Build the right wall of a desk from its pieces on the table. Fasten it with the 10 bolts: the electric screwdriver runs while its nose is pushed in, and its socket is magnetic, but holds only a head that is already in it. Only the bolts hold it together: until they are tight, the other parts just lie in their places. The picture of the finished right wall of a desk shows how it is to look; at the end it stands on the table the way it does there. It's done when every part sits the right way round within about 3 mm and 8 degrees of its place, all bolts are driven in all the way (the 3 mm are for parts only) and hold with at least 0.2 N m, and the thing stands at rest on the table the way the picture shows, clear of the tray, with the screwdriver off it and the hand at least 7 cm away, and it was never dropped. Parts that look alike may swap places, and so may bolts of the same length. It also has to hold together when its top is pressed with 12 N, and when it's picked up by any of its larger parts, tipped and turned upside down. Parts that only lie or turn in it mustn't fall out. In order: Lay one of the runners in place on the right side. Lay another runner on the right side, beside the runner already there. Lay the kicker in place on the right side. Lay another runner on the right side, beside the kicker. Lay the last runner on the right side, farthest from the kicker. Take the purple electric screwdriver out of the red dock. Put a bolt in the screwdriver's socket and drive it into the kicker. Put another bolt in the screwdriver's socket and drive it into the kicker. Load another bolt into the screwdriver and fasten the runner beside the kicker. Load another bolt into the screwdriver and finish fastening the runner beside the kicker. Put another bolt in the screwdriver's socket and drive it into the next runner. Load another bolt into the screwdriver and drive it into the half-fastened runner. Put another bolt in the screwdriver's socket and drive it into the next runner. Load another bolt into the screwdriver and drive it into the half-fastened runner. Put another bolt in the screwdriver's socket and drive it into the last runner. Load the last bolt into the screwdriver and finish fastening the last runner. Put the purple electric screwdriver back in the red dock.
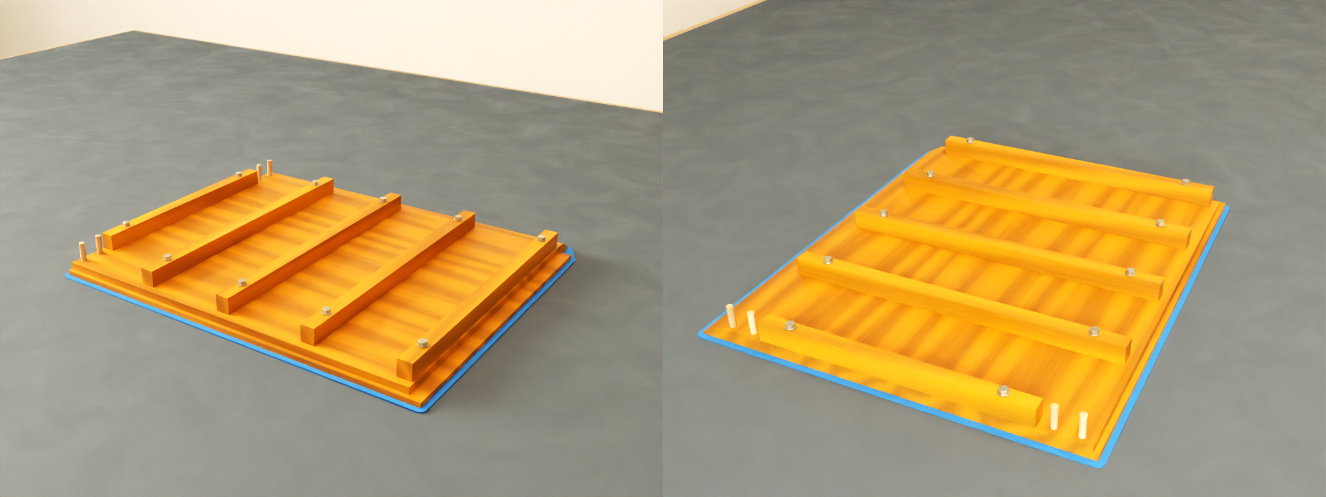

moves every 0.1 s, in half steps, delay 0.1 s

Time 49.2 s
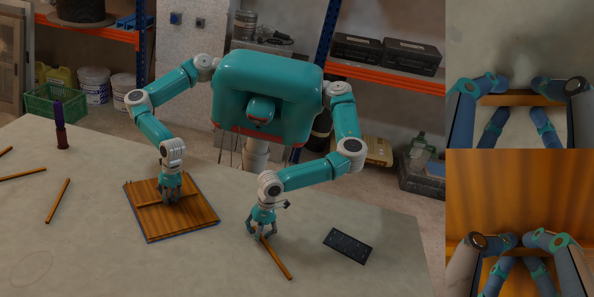C532 R480723507498600499594501467013t500488622i513500623m500514623r486500622e442662569 L561725474500600500594500465032t500523623i523500623m500477623r477500623e627653497

Ri488504494m502486493r515506492 Lt500496500i495500500m500505500r505500500
Ri488504494m502486493r515506492 Lt500496500i495500500m500505500r505500500
Ri488504494m502486493r515506492 Lt500496500i495500500m500505500r505500500
Ri488504494m502486493r515506492 Lt500496500i495500500m500506500r505500500
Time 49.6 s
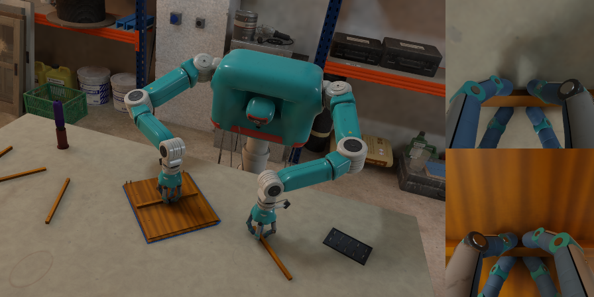C532 R480723507498600499594501467013t500488622i513500623m500514623r486500622e442662569 L561725474500600500594500465022t500518623i518500623m500483624r483500623e627653497

Ri488504494m502486493r515506492 Lt500496501i499500500m500501500r501500500
Ri488504494m502486493r515506492 Lt500497499i494500497m500506497r506500497
Ri488504494m502486493r515506492 Lt500493496i487500493m500513493r513500493
Ri488504494m502486493r515506492 Lt500490493i482500490m500518490r517500490
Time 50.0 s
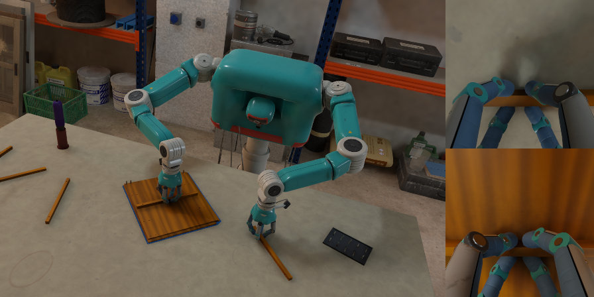C532 R480723507498600499594501467013t500488622i513500623m500514623r486500622e442662569 L561725474500600500594500465018t500516623i516500623m500485623r485500623e627653497

Ri488504494m502486493r515506492 Li484500491m500516491r516500491
Ri488504494m502486493r515506492 Lt500491495i485500492m500515492r515500492
Ri488504494m502486493r515506492
Ri488504494m502486493r515506492
Ri488504494m502486493r515506492
Ri488504494m502486493r515506492
Ri488504494m502486493r515506492
Ri488504494m502486493r515506492
Ri488504494m502486493r515506492
Ri488504494m502486493r515506492
Ri488504494m502486493r515506492
Ri488504494m502486493r515506492
Ri488504494m502486493r515506492
Ri488504494m502486493r515506492
Ri488504494m502486493r515506492
Ri488504494m502486493r515506492
Ri488504494m502486493r515506492
Ri488504493m502486493r515506492
Ri488504493m502486493r515506492
Ri488504494m502486493r515506492
Ri488504494m502486493r515506492 Lr514500493
Ri488504494m502486493r515506492
Ri487504493m502486493r515506492
Ri487504493m502486493r515506492
Ri487504494m502486493r515506492
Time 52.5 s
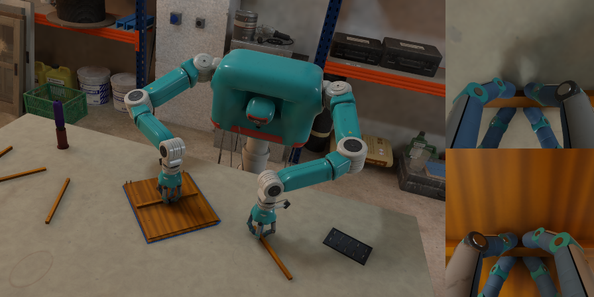C532 R480723507498600499594501467013t500488622i513500622m500514623r486500622e442662569 L561725474500600500594500465016t500515622i515500622m500485622r485500622e627653497

Ri488504494m502486493r515506492
Ri488504494m502486493r515506492
Ri487504493m502486493r515506492
Ri487504493m502486493r515506492
Ri487504493m502486493r515506492
Ri488504494m502486493r515506492
Ri488504494m502486493r515506492
Ri488504494m502486493r515506492
Ri487504493m503486493r515506492
Ri487504493m503486493r515506492
Ri488504494m503486493r515506492
Ri488504494m503486493r515506492
Ri488504494m503486493r515506492
Ri487504493m503486493r515506492
Ri487504493m503486493r515506492
Ri488504494m503486493r515506492
Ri488504494m503486493r515506492
Ri488504494m503486493r515506492
Ri487504493m503486493r515506492
Ri487504493m503486493r515506492
Ri488504494m503486493r515506492
Rt500508496i491503496m502490495r510503495 L500494502
Rt500502499i497501499m501497499r503501499 L502488502
Rt500499500i501500500m500501500r499500500 L502478502e502482496
Rt500498500i502500500m500502500r498500500 L502466502498502500500
R500494502t500497500i503500500m500503500r497500500 L498456504496506500500
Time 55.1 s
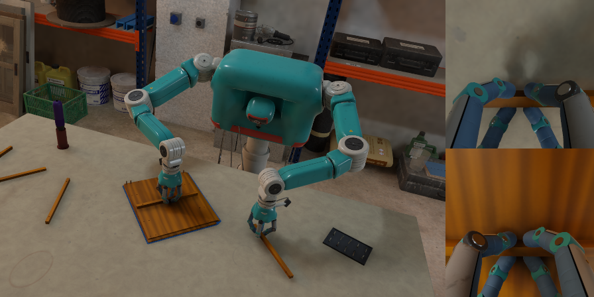C532 R480723507498600499594501467016t500486623i515500623m500515623r484500623e442662569 L561721474500600499593499464016t500515622i515500622m500485622r485500622e627649496

R502474502t500496500i505500500m500504500r496500500 L494454508494516500500
R502450500500502500500t500495500i505500500m500505500r495500500 L487452511488530501500
R504432498502506498500t500490500i510500500m500509500r491500500 L479452515482544503500
R508420495504510494500 L473454518478552505500
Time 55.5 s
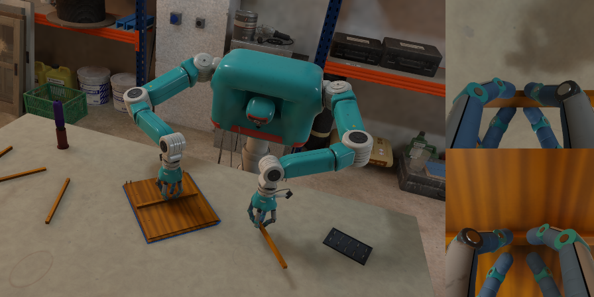C532 R480715507499600499594501465029t500479623i521500623m500521623r479500623e441658568 L558712476498600491584496446016t500515622i515500622m500485622r485500622e628643495

R513412489509520491500 L471456520474556500500
R519406483515532487500 L469458522472558498500
R523402477519538483500 L469460522472558496500
R523402477521540483500e525444459 L471462522470556492500r514501493
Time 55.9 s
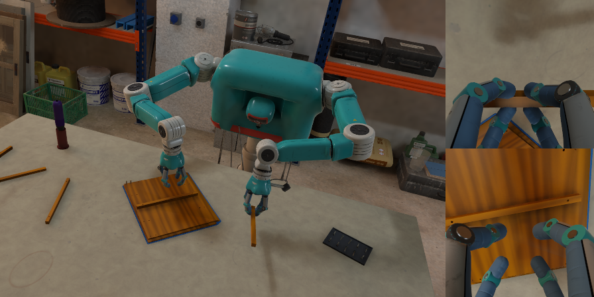C532 R484695503509599508584497446039t500473623i527500623m500526623r474500623e444650562 L551703479491596473554482418016t500515622i515500622m500485622r485500622e627637495

R523398477525540486500e525420459 L471462522469554490500r514501493
R525398480525540488500e528412462 L473462522471552488500r514501493
R523408479525536490500e532418468 L477466521473548486500r514501493
R521416481523532491500e536402474 L475464516473544486500r514501493
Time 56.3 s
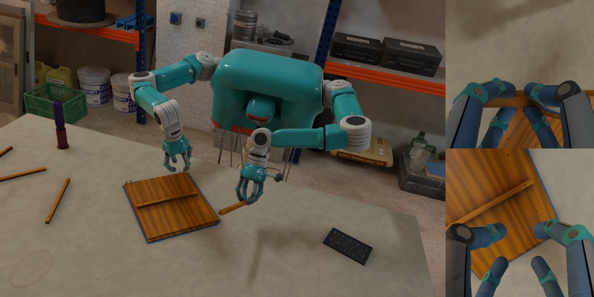C532 R490674498523595522565502424039t500473623i527500623m500526623r473500623e450632553 L545695483485589457516459410016t500515622i515500622m500485622r485500622e622630495

R521418485525532492500e547384479 L475468518471544484500r514501493
R523410483527534492500e563380480 L471462520469546482500m501515492r514501493
R519424487522530493500e565420482 L475468520467546478500m501515492r514501493
R513440489514520497500e549448487 L469458516465546476500m501515492r514501493e459456515
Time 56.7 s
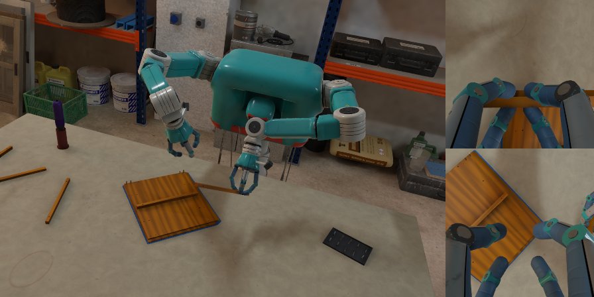C532 R494657495534588532546514412039t500473623i527500623m500526623r473500623e463610549 L539688486480580443480440423016t500515622i515500622m500486622r486500622e615622497

R506470498510510499500 L471464520464544474500m501515492r514501493
L467460520464542474500m501515492r514501493
L469464522464540470500m501515492r514501493
L471460518464538468500m501515492r514501493
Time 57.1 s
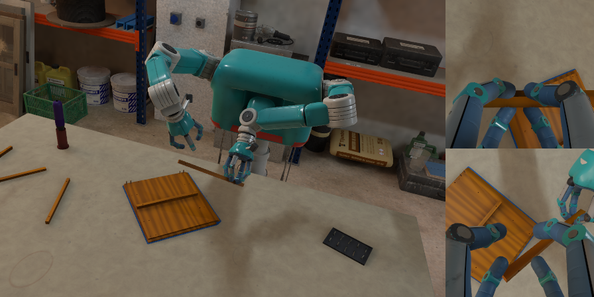C532 R495653494536587534542518411039t500473623i527500623m500526623r473500623e466608548 L532680490476568431445431452016t500515622i515500622m500486622r486500622e605614502

L471460518464536468500m501515492r514501493
L471462520462532468500m501515492r514501493e452458537
L473464520464530468500m501515492r514501493
L473466518466528466500m501515492r514501493
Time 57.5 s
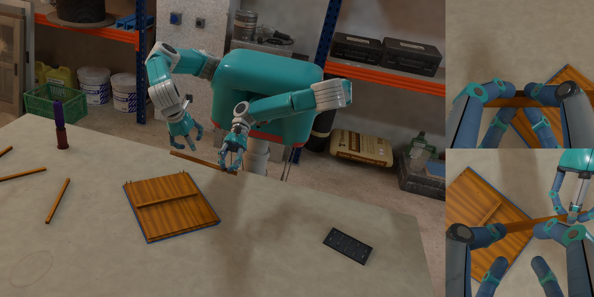C532 R495653494536587534542518411039t500473623i527500623m500526623r473500623e466608548 L525672493472554420421440488016t500515622i515500622m500486622r486500622e595605509

L479474515472520472500m501515492r514501493
L487482511481512483500m501515492r514501493
L494488506489506491500m501515492r514501493
Lm501515492r514501493
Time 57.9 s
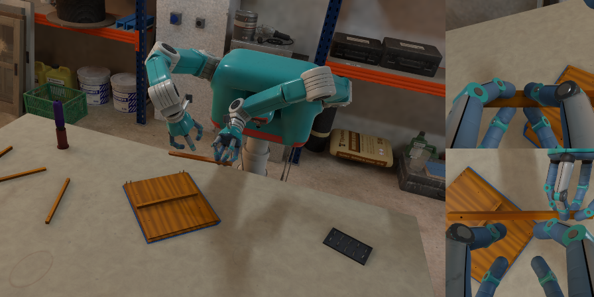C532 R495653494536587534542518411039t500473623i527500623m500526623r473500623e466608548 L522668495471545416412453505016t500515622i515500622m500486622r486500622e590601514

Lm501515492r514501493
R500496502 L502496502500500500500m501515492r514501493
Lm501515492r514501493
Li485501492m501515492r514501493
Li485501492m501515492r514501493
Li485501492m501515492r514501493
Li485501492m501515492r514501493
Li485501492m501515492r514501493
Li485501492m501515492r514501493
Li485501492m501515492r514501493
Li485501492m501515492r514501493
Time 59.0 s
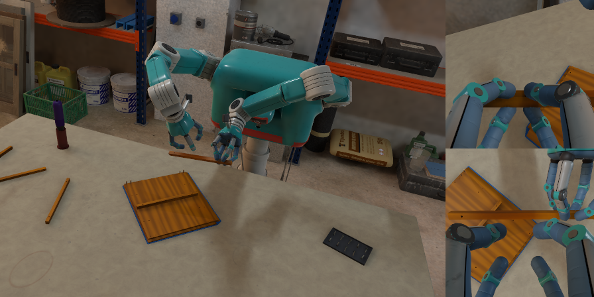C532 R495653494536587534542518411039t500473623i527500623m500526623r473500623e466608548 L522668495471545416412453506016t500515622i515500622m500486622r486500622e590601514

Li485501492m501515492r514501493
Li485501492m501515492r514501493
Li485501492m501515492r514501493
Li485501492m501515492r514501493
Li485501492m501515492r514501493
Li485501492m501515492r514501493
Li485501492m501515492r514501493
Li485501492m501515492r514501493
Li485501492m501515492r514501493
Li485501492m501515492r514501493
Li485501492m501515492r514501493
Li485501492m501515492r514501493
Li485501492m501515492r514501493
R502498502 Lt500491495i485501492m501515492r514501493
R504504504e500494504 Li485501492m501515492r514501493
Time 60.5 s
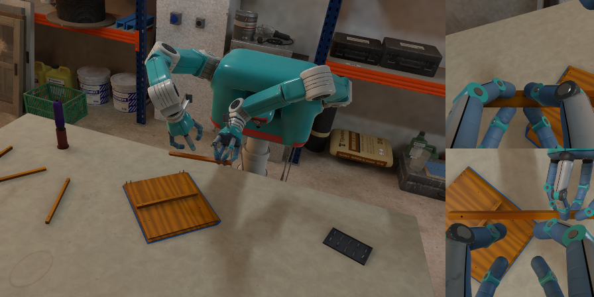C532 R495653494536587534542518411039t500473623i527500623m500526623r473500623e466608548 L522668495471545416412453506016t500515622i515500622m500486622r486500622e590601514

R507514508 Li485501492m501515492r514501493
R513528515e491490509 Li485501493m501515492r514501493
R519540521e489488511 Li485501493m501515492r514501493
R519542523498500498500e489490511 Li485501493m501515492r514501493
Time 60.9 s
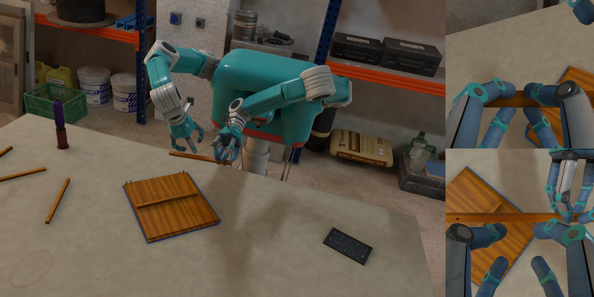C532 R497658496536587534542518411039t500473623i527500623m500526623r473500623e464605550 L522668495471545416412453506016t500515622i515500622m500486622r486500622e590601514

R519542521 Li485501492m501515492r514501493
R517536517e496498504 Li485501492m501515492r514501493
R517530515 L500496502i485501492m501515492r514501493
R515524513 Li485501492m501515492r514501493
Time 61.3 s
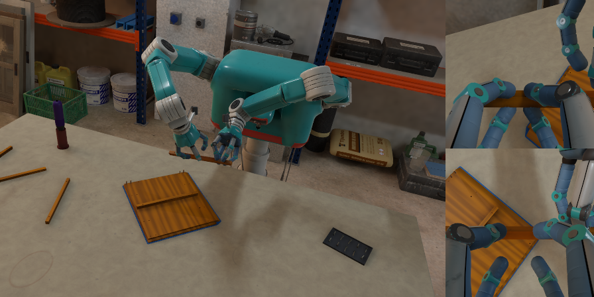C532 R501667500537587534542517411039t500473623i527500623m500526623r473500623e463605551 L522668495471545416412453506016t500515622i515500622m500486622r486500622e590601514

R509520509 Li485501492m501515492r514501493
R506512504e504498498 Li485501492m501515492r514501493
R506504504 Li485501492m501515492r514501493
Li485501492m501515492r514501493
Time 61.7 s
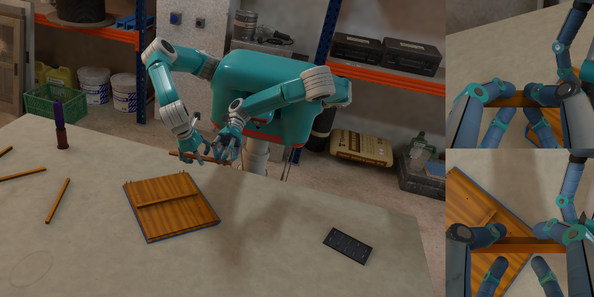C532 R503671502537587534542517411039t500473623i527500623m500526623r473500623e464605551 L522668495471545416412453506016t500515622i515500622m500486622r486500622e590601514

Li485501492m501515492r514501493
R500498502t500501500i499500500m500499500r501500500 Li485501492m501515492r514501493
Rt500504500i495500500m500495500r504500500 Li485501492m501515492r514501493
Li485501492m501515492r514501493
Rt500504500i495500500m500495500r504500500 Li485501492m501515492r514501493
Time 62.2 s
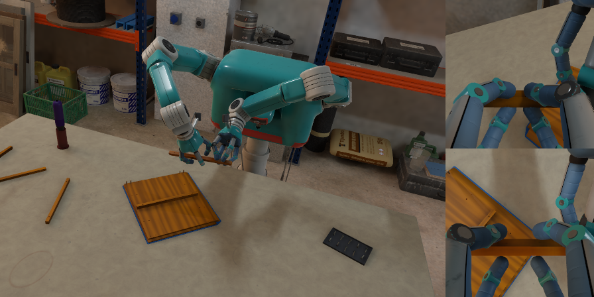C532 R503672502537587533542516411035t500476623i524500623m500524623r475500623e463605551 L522668495471545416412453506016t500515622i515500622m500486622r486500622e590601514

Rt500504500i495500500m500495500r504500500 Li485501492m501515492r514501493
Rt500504500i495500500m500495500r504500500 Li485501492m501515492r514501493
Rt500504500i495500500m500495500r504500500 Li485501492m501515492r514501493
Rt500504500i495500500m500495500r504500500 Li485501492m501515492r514501493
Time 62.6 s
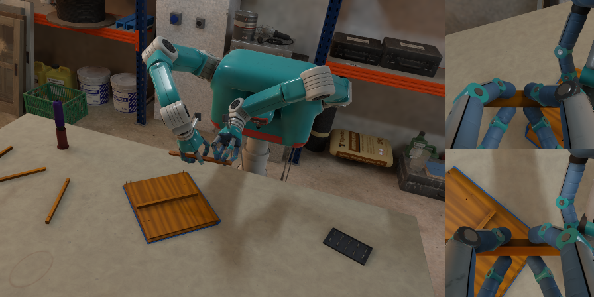C532 R503672502537587533542517411024t500481623i519500623m500518623r480500623e463605551 L522668495471545416412453506016t500515622i515500622m500486622r486500622e590601514

Rt500504500i495500500m500495500r504500500 Li485501492m501515492r514501493
Rt500504500i495500500m500495500r504500500 Li485501492m501515492r514501493
Rt500504500i499500499m500499499r504500500 Lt500491496i485501492m501515492r514501493
Rt500499500i500500499m500500499r505500500 Li485501492m501515492r514501493
Rt500502498i494500497m500493497r504500498 Li485501492m501515492r514501493
